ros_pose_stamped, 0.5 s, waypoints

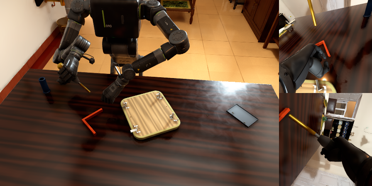R 548 -190 272, 48 -69 -54, 85 53 7, 0, tips 17 59 117, 25 46 122, 5 41 119, -10 39 73, -22 37 70. L 449 9 74, -18 -19 -97, -73 68 0, 0, tips 18 -35 106, 18 -58 108, 6 -43 74, -10 -40 66, -21 -39 59. Base. Camera 1299 286 943, -73 -8 -68, -11 99 -1
right_pose: {position: {x: 0.5477, y: -0.1899, z: 0.2721}, orientation: {x: 0.443, y: 0.758, z: -0.204, w: 0.433}}
right_gripper: {position: 0.0000}
right_thumb: {thumb_x: 0.0169, thumb_y: 0.0589, thumb_z: 0.1167}
right_index: {index_x: 0.0249, index_y: 0.0463, index_z: 0.1224}
right_middle: {middle_x: 0.0049, middle_y: 0.0414, middle_z: 0.1190}
right_ring: {ring_x: -0.0099, ring_y: 0.0386, ring_z: 0.0731}
right_little: {little_x: -0.0219, little_y: 0.0368, little_z: 0.0702}
left_pose: {position: {x: 0.4491, y: 0.0094, z: 0.0739}, orientation: {x: 0.396, y: -0.909, z: 0.051, w: 0.119}}
left_gripper: {position: 0.0004}
left_thumb: {thumb_x: 0.0176, thumb_y: -0.0353, thumb_z: 0.1065}
left_index: {index_x: 0.0183, index_y: -0.0584, index_z: 0.1081}
left_middle: {middle_x: 0.0061, middle_y: -0.0431, middle_z: 0.0736}
left_ring: {ring_x: -0.0098, ring_y: -0.0405, ring_z: 0.0660}
left_little: {little_x: -0.0210, little_y: -0.0390, little_z: 0.0592}
base: {forward: 0.0000, left: 0.0000, turn_left: 0.000}

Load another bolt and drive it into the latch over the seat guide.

right_pose: {position: {x: 0.5471, y: -0.1683, z: 0.2725}, orientation: {x: 0.443, y: 0.759, z: -0.203, w: 0.431}}
right_thumb: {thumb_x: 0.0219, thumb_y: 0.0677, thumb_z: 0.1119}
right_index: {index_x: 0.0199, index_y: 0.0380, index_z: 0.1188}
right_middle: {middle_x: 0.0050, middle_y: 0.0423, middle_z: 0.1195}
right_ring: {ring_x: -0.0099, ring_y: 0.0406, ring_z: 0.0657}
right_little: {little_x: -0.0209, little_y: 0.0390, little_z: 0.0597}
left_pose: {position: {x: 0.4468, y: 0.0827, z: 0.0787}, orientation: {x: 0.563, y: -0.816, z: 0.075, w: 0.109}}
left_gripper: {position: 0.0000}
left_thumb: {thumb_x: 0.0175, thumb_y: -0.0354, thumb_z: 0.1065}
left_index: {index_x: 0.0183, index_y: -0.0582, index_z: 0.1081}
left_middle: {middle_x: 0.0058, middle_y: -0.0434, middle_z: 0.0732}
left_ring: {ring_x: -0.0098, ring_y: -0.0405, ring_z: 0.0661}
left_little: {little_x: -0.0211, little_y: -0.0387, little_z: 0.0596}
base: {forward: 0.0000, left: -0.0002, turn_left: 0.000}
